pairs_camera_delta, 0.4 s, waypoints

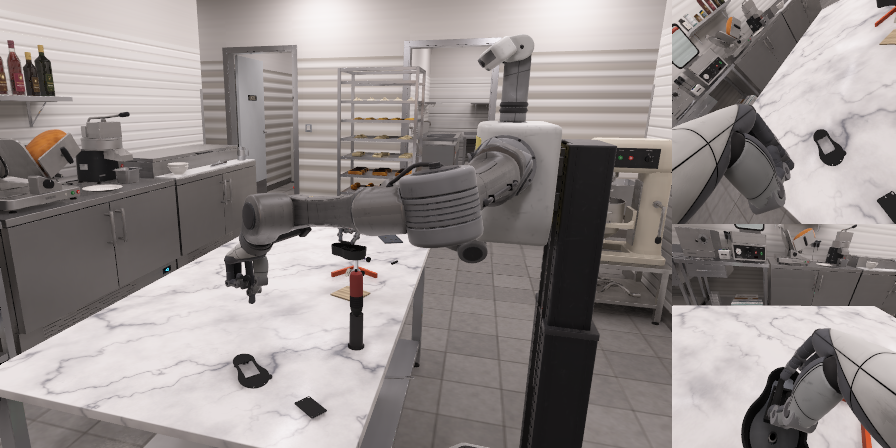R 37 53 1655, -33 93 -14, -74 -17 65, 24, tips 14 22 134, 16 76 135, 7 48 72, -11 45 64. L -181 157 989, -1 97 24, 62 20 -76, 0, tips 22 -47 87, 19 -51 134, 7 -47 80, -11 -43 71. Base. Camera 1424, 0 -97 -24

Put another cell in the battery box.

R: position x=-1 y=+7 z=-6 rotation rx=-0.7 ry=-0.3 rz=+0.6 grip=-10 thumb thumb_x=+0 thumb_y=+6 thumb_z=-1 index index_x=+1 index_y=-7 index_z=-1 middle middle_x=+0 middle_y=+0 middle_z=+0 ring ring_x=+0 ring_y=-1 ring_z=+1 | L: position x=+0 y=+0 z=+0 rotation rx=-0.1 ry=+0.0 rz=+0.0 thumb thumb_x=+0 thumb_y=-1 thumb_z=+0 index index_x=-1 index_y=-1 index_z=+1 middle middle_x=+0 middle_y=+0 middle_z=-1 ring ring_x=+0 ring_y=+0 ring_z=+0 | base forward=+0 left=+0 turn_left=+0.0
